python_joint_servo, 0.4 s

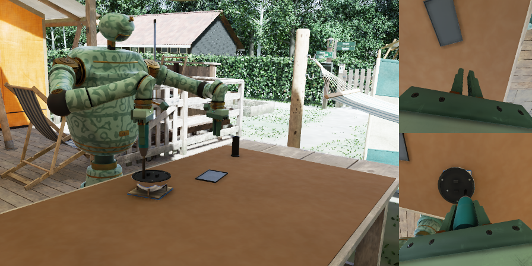R joints 74 39 -63 103 123 -132 76, 485 -191 214, 1 1 -100, 51 -86 0, 37. L joints 67 52 -61 103 114 -121 -18, 478 288 168, 0 0 -100, -97 25 0, 12. Torso joints 324. Base. Camera 1463 -1126 522, -60 78 -20, 79 61 3
right.servo_j([1.298, 0.673, -1.099, 1.799, 2.148, -2.305, 1.322])
right.gripper.move(0.037)
left.servo_j([1.171, 0.908, -1.071, 1.801, 1.998, -2.109, -0.307])
left.gripper.move(0.012)
torso.move(0.324)
base.move(0.000, 0.000, 0.000)

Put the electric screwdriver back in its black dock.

right.servo_j([1.354, 0.681, -1.122, 1.804, 2.206, -2.318, 1.347])
right.gripper.move(0.027)
left.servo_j([1.171, 0.910, -1.071, 1.805, 1.998, -2.108, -0.306])
